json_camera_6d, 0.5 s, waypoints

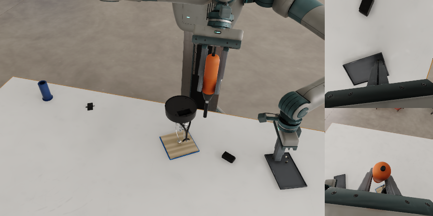R 129 -54 787, -14 98 16, -97 -17 19, 36. L 426 181 1047, 7 73 68, 6 -68 73, 2. Base. Camera 1626, -1 -73 -68
{"right": {"position": [0.129, -0.054, 0.787], "rotation": [-0.212, 0.129, -0.969, -0.967, -0.170, 0.189], "gripper": 0.036}, "left": {"position": [0.426, 0.181, 1.047], "rotation": [-0.995, 0.009, 0.097, 0.064, -0.684, 0.727], "gripper": 0.002}, "base": [0.000, 0.000, 0.000]}

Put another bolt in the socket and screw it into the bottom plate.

{"right": {"position": [0.129, -0.055, 0.786], "rotation": [-0.212, 0.129, -0.969, -0.967, -0.170, 0.189], "gripper": 0.026}, "left": {"position": [0.384, 0.138, 1.003], "rotation": [-0.987, -0.155, -0.047, 0.072, -0.682, 0.727], "gripper": 0.000}, "base": [0.000, 0.000, 0.000]}
